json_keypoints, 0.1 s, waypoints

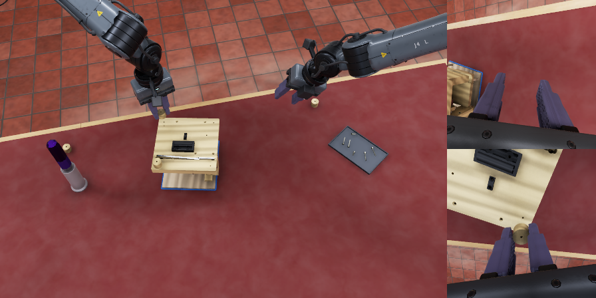R 337 -101 181, 1 5 -100, 82 -57 -2, 22. L 121 177 155, 1 -48 -88, -41 80 -44, 45. Base. Camera 874 406 1078, -47 -28 -84, -46 89 -4
{"right": {"points": [336.1, -106.5, 300.4, 319.8, -89.0, 181.0, 353.8, -112.8, 180.1]}, "left": {"points": [119.8, 234.3, 260.2, 107.6, 202.8, 140.7, 133.8, 151.0, 169.1]}, "base": [0.0, 0.0, 0.000]}

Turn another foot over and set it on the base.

{"right": {"points": [334.3, -102.7, 297.0, 326.5, -95.7, 177.0, 342.8, -107.3, 176.9]}, "left": {"points": [58.1, 233.3, 232.5, 40.4, 224.5, 110.2, 78.4, 177.9, 123.6]}, "base": [0.0, 0.1, 0.000]}
